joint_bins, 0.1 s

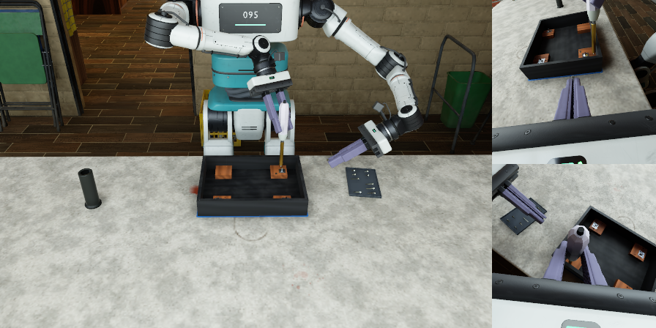R joints 96 6 -105 118 -134 75 -84, 420 97 168, 58 29 -76, 45 -89 0, 28. L joints 30 55 -35 77 119 -75 89, 475 247 77, 8 -84 -54, -100 -7 -4, 2. Torso joints 353. Base. Camera 1538 -31 781, -83 1 -56, 1 100 0

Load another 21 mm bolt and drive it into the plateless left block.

128 128 128 128 128 128 128 0 121 124 133 124 139 126 121 0 128 128 128 128
